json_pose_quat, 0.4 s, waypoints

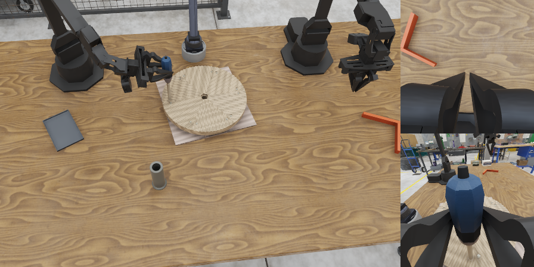R 265 -110 953, -7 94 -34, 100 8 1, 31. L 400 469 957, 10 0 -100, -1 -100 -1, 6. Camera 1031 -111 1744, -54 8 -84, 11 99 2
{"right": {"position": [0.265, -0.110, 0.953], "rotation": [0.419, -0.555, -0.602, -0.391], "gripper": 0.031}, "left": {"position": [0.400, 0.469, 0.957], "rotation": [0.003, -0.999, 0.006, -0.048], "gripper": 0.006}}

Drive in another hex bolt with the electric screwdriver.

{"right": {"position": [0.265, -0.110, 0.952], "rotation": [0.418, -0.555, -0.604, -0.391], "gripper": 0.021}, "left": {"position": [0.400, 0.469, 0.956], "rotation": [0.002, -0.999, 0.005, -0.047]}}
